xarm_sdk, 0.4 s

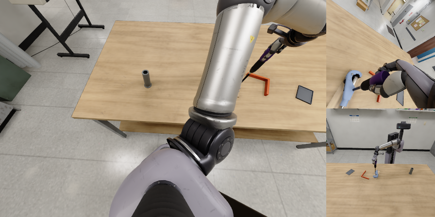R 128 -670 221, 7 5 -100, 21 -98 -3, 26, tips 13 17 105, 20 55 105, 6 58 105, -8 36 47. Base. Head -40 64. Camera 97 -42 559, 34 -28 -90, -64 -77 0
arm.set_servo_cartesian([128.4, -669.5, 220.5, -178.0, -4.5, 11.7])
arm.set_gripper_position(278)
arm.move_thumb(13.3, 17.4, 104.7)
arm.move_index(20.3, 55.2, 105.0)
arm.move_middle(5.9, 57.5, 105.0)
arm.move_ring(-8.3, 35.9, 46.8)
base.move(0.0, 0.0, 0.0)
head.move(-39.9, 64.0)

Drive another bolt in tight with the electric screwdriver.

arm.set_servo_cartesian([128.0, -669.7, 218.7, -177.9, -4.5, 11.6])
arm.set_gripper_position(116)
arm.move_thumb(18.8, 49.4, 93.3)
arm.move_index(17.8, 40.7, 99.8)
arm.move_middle(5.0, 43.0, 99.2)
arm.move_ring(-8.3, 35.1, 47.6)
